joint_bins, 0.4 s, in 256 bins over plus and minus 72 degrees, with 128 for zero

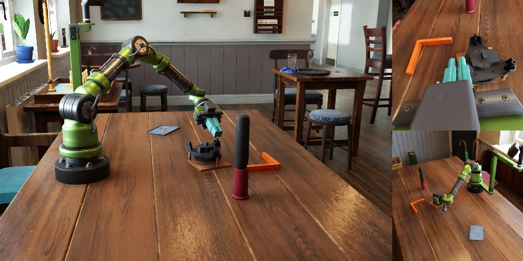R joints -51 53 -22 83 -69 92 102, 451 109 98, 22 -86 -46, -97 -25 1, 6. Camera 201 -1313 489, 12 96 -26, 99 -12 0

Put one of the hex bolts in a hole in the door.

124 134 125 126 124 133 128 14
